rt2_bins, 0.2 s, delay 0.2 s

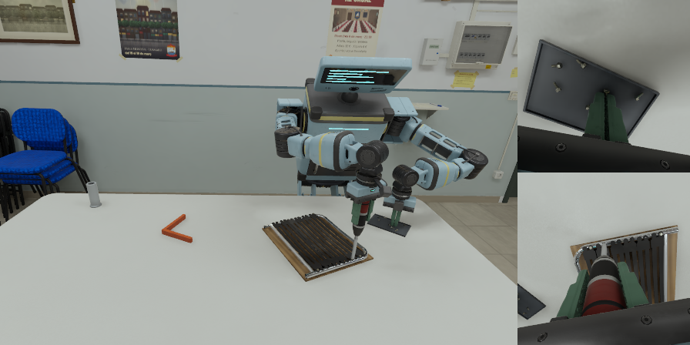R 625 -73 182, -1 0 -100, 43 -90 0, 37. L 378 172 15, -1 0 -100, 46 89 0, 2. Base. Camera 1411 -408 654, -92 2 -38, 1 100 2

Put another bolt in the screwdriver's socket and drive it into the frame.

0 128 128 129 128 128 128 193 128 128 129 128 128 130 255 128 128 128
